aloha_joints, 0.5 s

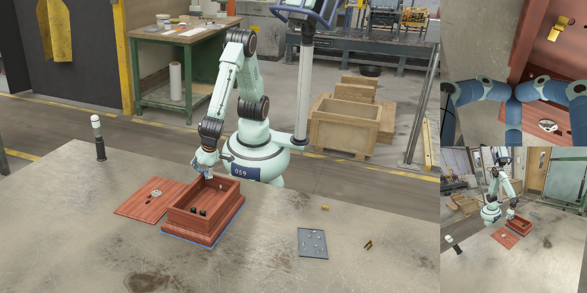R joints 2 14 118 -17 53 28, 331 -69 100, -25 -23 -94, 93 -32 -17, 6, tips 0 -11 133, 9 5 132, -10 6 133. Torso joints 180. Base. Camera 1559 503 907, -82 -34 -45, -39 92 2
[0.029, 0.245, 2.060, -0.295, 0.917, 0.481, 0.05, 0.000, -0.011, 0.133, 0.009, 0.005, 0.132, -0.010, 0.006, 0.133, 0.180, 0.000, 0.000, 0.000]

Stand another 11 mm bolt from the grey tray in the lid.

[0.025, 0.247, 2.057, -0.294, 0.919, 0.485, 0.05, 0.000, -0.011, 0.133, 0.010, 0.005, 0.132, -0.010, 0.005, 0.133, 0.180, 0.000, 0.000, 0.000]
